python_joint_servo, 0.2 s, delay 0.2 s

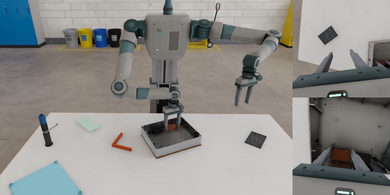R joints 44 13 -90 104 -136 91 67, 384 34 40, -1 0 -100, 40 -92 0, 80. L joints 66 79 -82 124 77 -80 72, 433 441 258, 0 0 -100, 44 -90 0, 72. Torso joints 871. Base. Camera 1604 -110 896, -89 -2 -46, -2 100 -1
right.servo_j([0.761, 0.227, -1.568, 1.815, -2.376, 1.584, 1.174])
right.gripper.move(0.080)
left.servo_j([1.151, 1.378, -1.424, 2.165, 1.349, -1.396, 1.250])
left.gripper.move(0.072)
torso.move(0.871)
base.move(0.000, 0.000, 0.000)

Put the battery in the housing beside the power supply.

right.servo_j([0.758, 0.226, -1.570, 1.807, -2.379, 1.578, 1.170])
right.gripper.move(0.075)
left.servo_j([1.151, 1.377, -1.424, 2.165, 1.349, -1.396, 1.249])
